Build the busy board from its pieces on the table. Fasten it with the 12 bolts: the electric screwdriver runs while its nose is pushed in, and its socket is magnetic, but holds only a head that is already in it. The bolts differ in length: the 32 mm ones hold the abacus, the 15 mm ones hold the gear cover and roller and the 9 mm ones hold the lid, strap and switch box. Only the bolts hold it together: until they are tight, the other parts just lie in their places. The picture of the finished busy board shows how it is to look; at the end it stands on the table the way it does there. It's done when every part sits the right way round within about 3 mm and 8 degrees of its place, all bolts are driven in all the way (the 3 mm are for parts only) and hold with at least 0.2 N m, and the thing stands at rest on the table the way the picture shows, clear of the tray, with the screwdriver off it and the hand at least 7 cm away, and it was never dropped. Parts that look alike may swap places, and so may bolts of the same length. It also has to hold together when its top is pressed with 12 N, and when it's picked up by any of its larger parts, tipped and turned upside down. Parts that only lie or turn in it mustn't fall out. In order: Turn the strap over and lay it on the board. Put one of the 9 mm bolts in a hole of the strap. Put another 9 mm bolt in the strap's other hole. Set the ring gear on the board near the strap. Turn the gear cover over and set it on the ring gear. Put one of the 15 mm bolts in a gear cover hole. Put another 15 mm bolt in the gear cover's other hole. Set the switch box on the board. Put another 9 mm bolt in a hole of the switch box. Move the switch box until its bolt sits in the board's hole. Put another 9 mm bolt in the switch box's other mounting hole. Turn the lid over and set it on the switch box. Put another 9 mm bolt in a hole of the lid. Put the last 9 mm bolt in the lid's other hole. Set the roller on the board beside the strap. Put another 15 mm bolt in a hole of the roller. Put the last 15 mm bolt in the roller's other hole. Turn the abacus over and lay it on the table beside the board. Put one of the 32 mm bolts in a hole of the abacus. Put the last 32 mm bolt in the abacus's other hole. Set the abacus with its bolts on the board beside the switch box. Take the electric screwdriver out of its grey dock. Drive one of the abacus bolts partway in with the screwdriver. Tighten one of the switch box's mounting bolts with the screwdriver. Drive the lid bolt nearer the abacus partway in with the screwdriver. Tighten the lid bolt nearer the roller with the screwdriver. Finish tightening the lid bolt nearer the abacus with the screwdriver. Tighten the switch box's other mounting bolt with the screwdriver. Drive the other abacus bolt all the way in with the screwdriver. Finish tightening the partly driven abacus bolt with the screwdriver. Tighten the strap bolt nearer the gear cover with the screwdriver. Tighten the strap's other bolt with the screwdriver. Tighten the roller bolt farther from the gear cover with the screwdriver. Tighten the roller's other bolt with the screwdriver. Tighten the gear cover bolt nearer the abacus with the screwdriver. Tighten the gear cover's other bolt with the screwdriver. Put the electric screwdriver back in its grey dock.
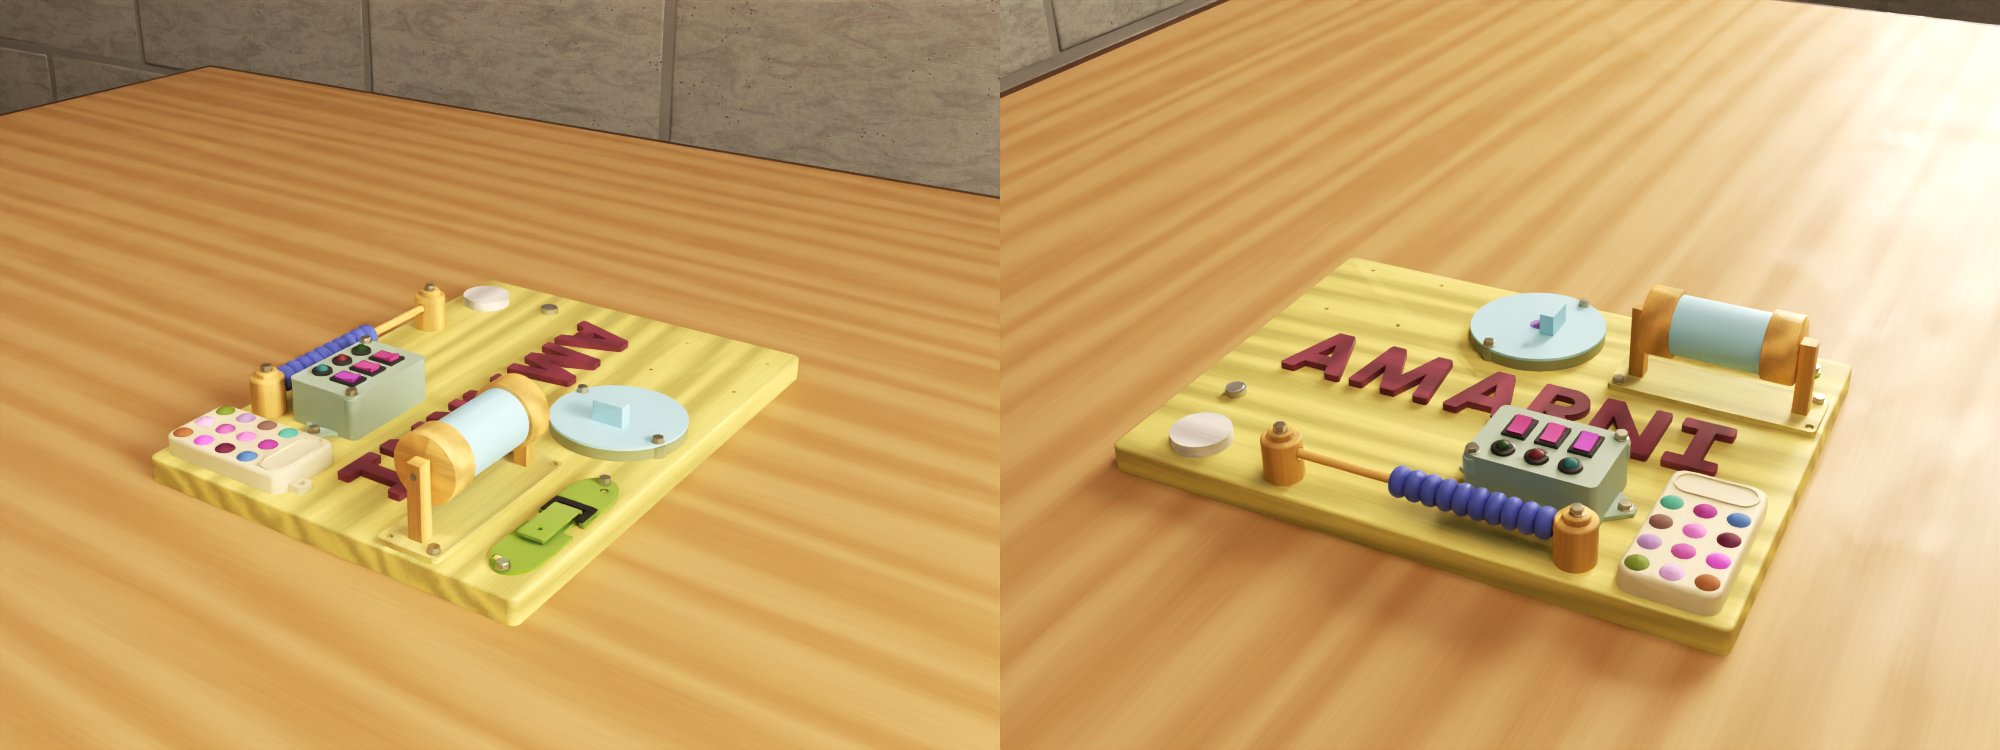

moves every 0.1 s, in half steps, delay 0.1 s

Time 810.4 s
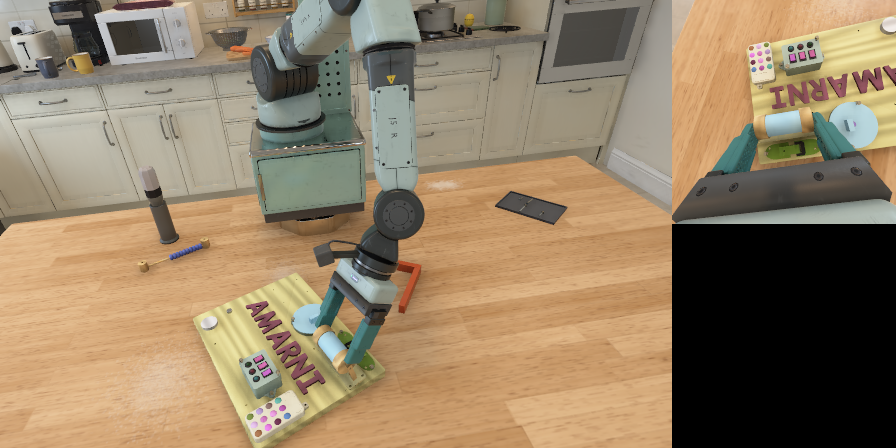C533 R491626364456585472446500584077e510503417

hold
hold
hold
hold
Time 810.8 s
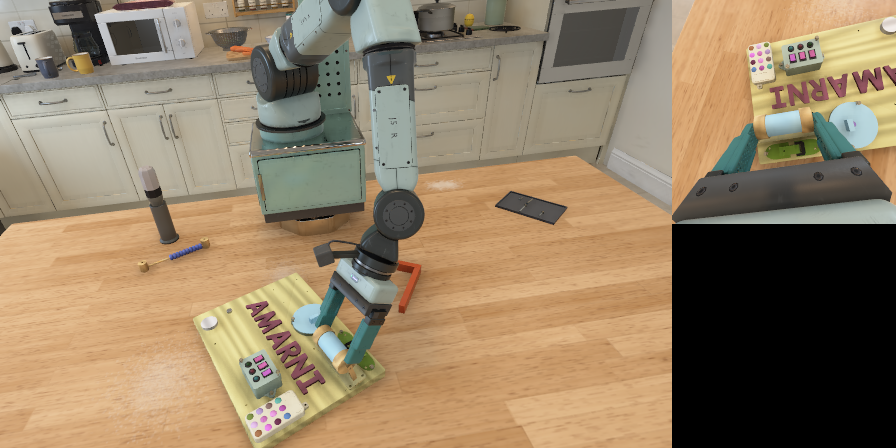C533 R491626364456585472446500584077e510503417

hold
hold
hold
hold
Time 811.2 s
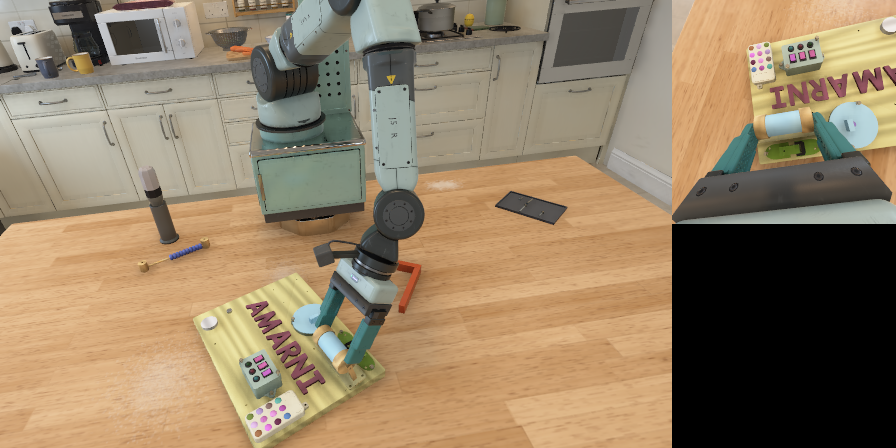C533 R491626364456585472446500584077e510503417

hold
hold
hold
hold
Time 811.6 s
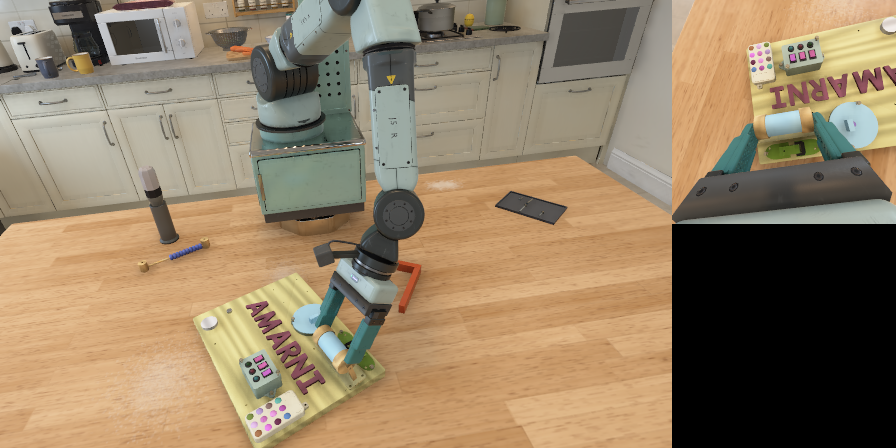C533 R491626364456585472446500584077e510503417

hold
hold
hold
hold
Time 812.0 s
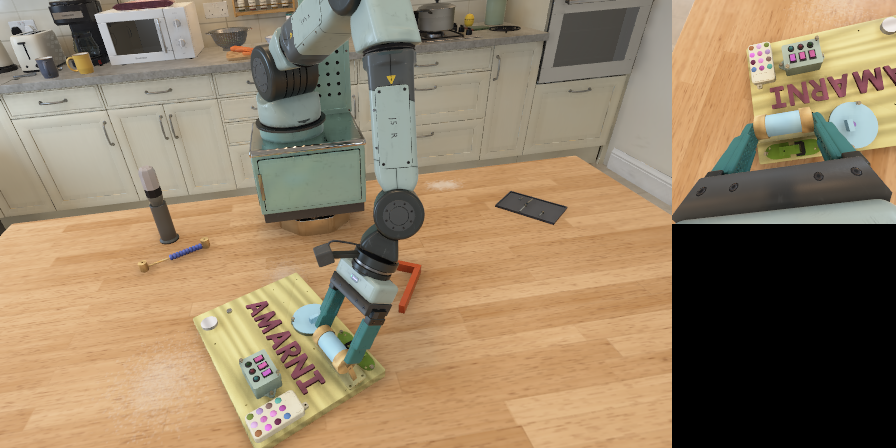C533 R491626364456585472446500584077e510503417

hold
hold
hold
hold
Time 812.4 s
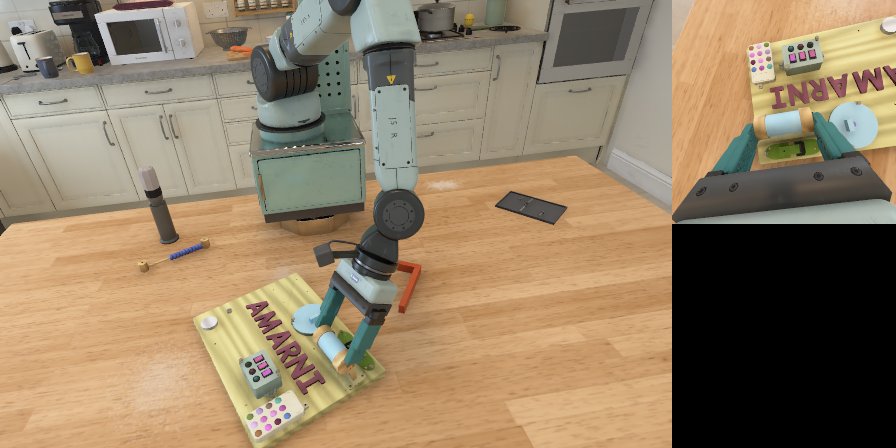C533 R491626364456585472446501584077e510503417

hold
hold
hold
hold
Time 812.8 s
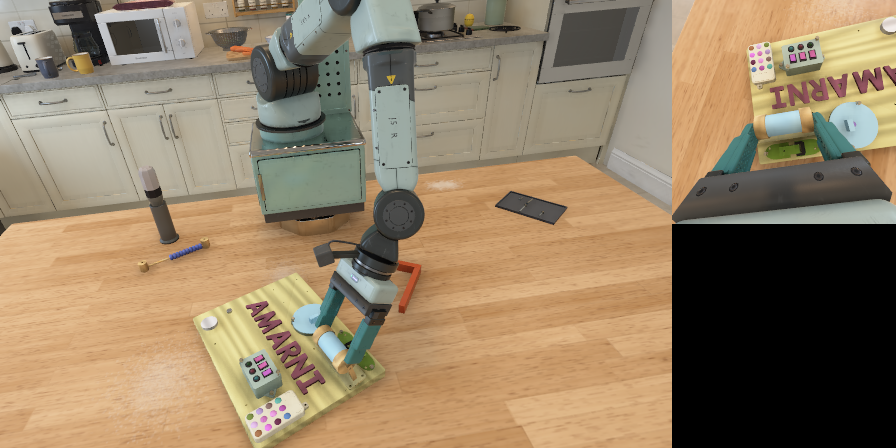C533 R491626364456585472446500584077e510503417

hold
hold
hold
hold
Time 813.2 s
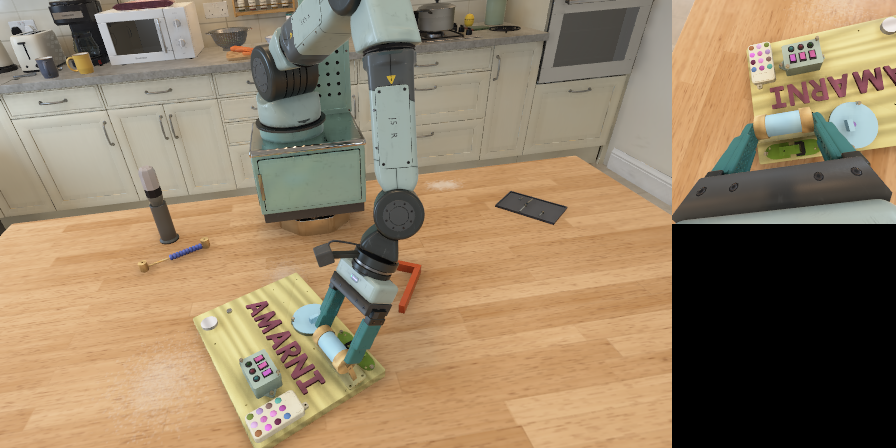C533 R491626364456585472446500584077e510503417

hold
hold
hold
hold
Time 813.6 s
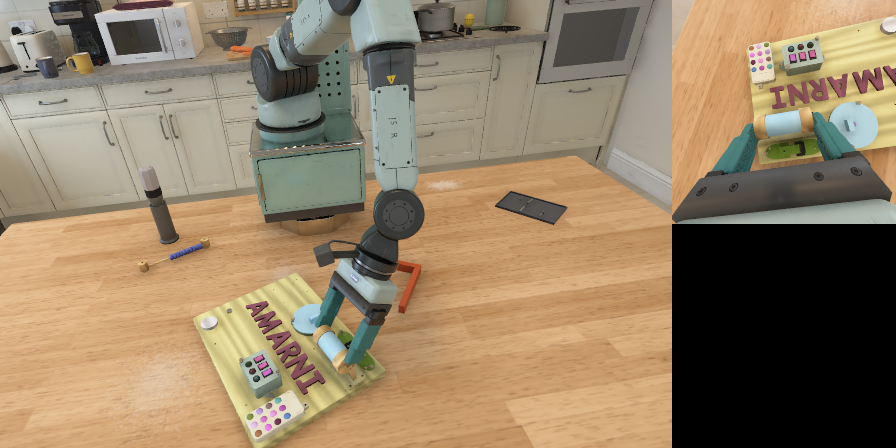C533 R491626364456585472446500584077e510503417

hold
hold
hold
hold
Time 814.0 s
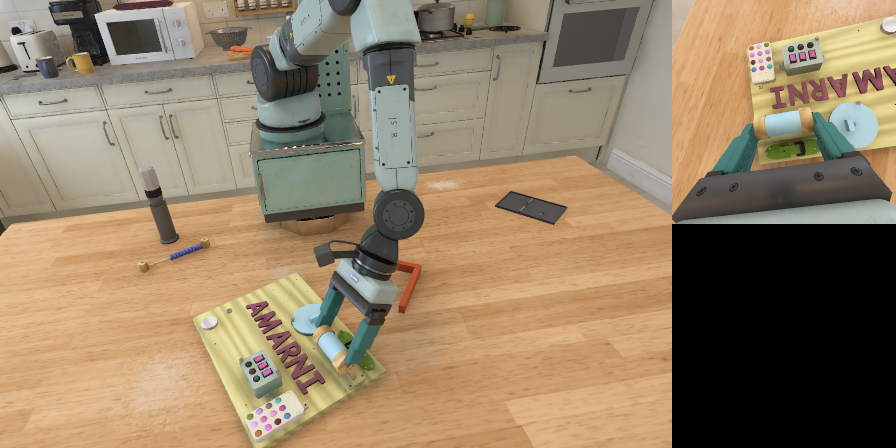C533 R491626364456585472446501584077e510503417

hold
hold
hold
hold
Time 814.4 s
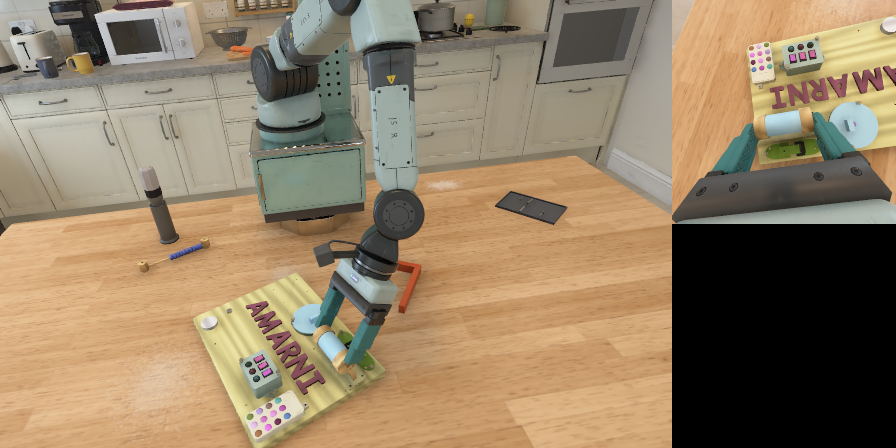C533 R491626364456585472446501584077e510503417

hold
hold
hold
hold
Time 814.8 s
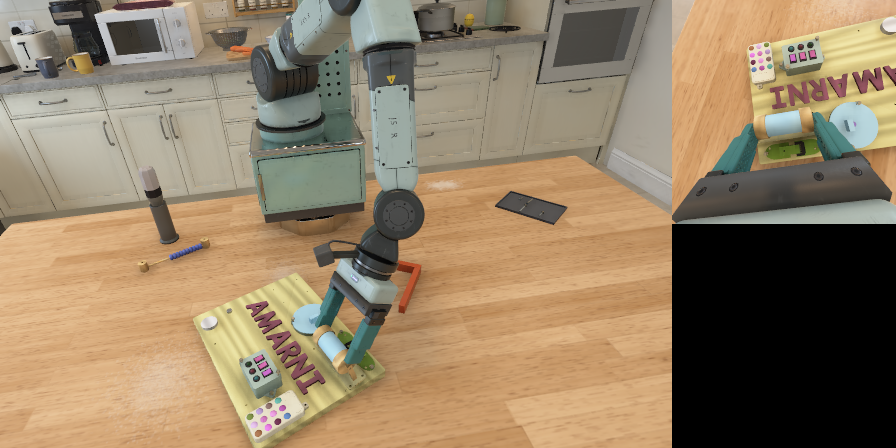C533 R491626364456585472446500584077e510503417

hold
hold
hold
hold
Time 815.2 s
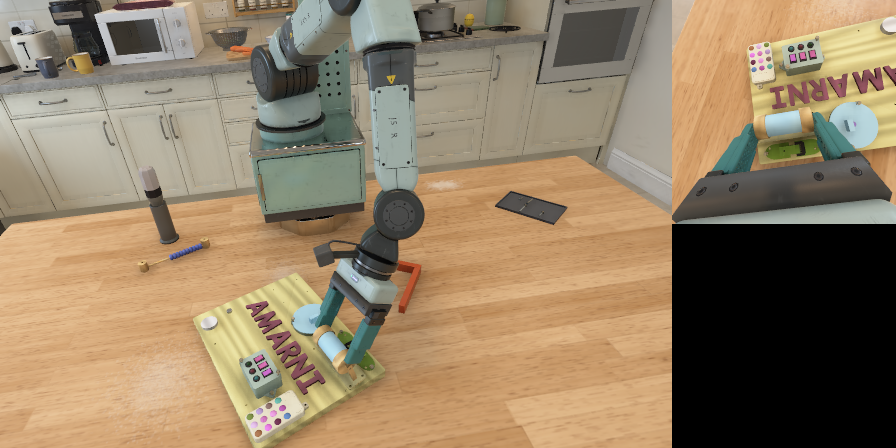C533 R491626364456585472446501584077e510503417

hold
hold
hold
hold
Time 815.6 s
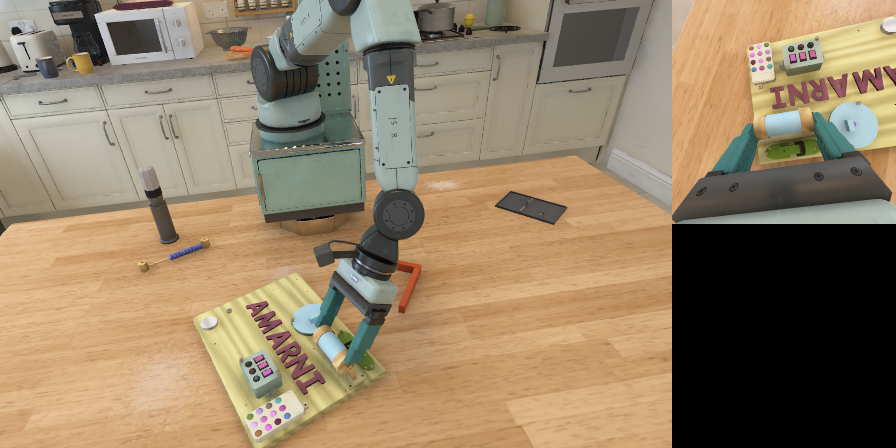C533 R491626364456585472446501584077e510503417

hold
hold
hold
hold
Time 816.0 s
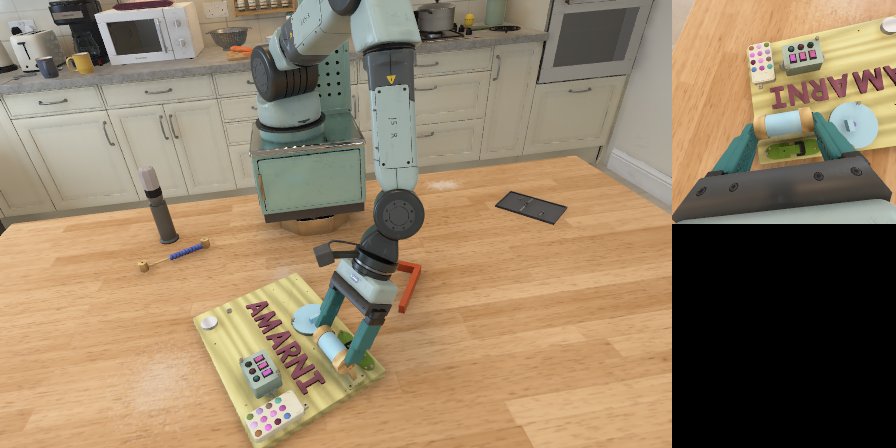C533 R491626364456585472446500584077e510503417

hold
hold
hold
hold
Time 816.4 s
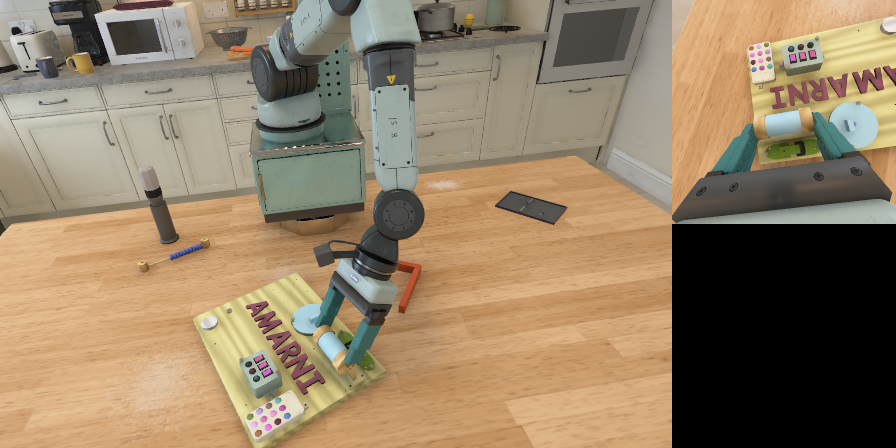C533 R491626364456585472446501584077e510503417

hold
hold
hold
hold
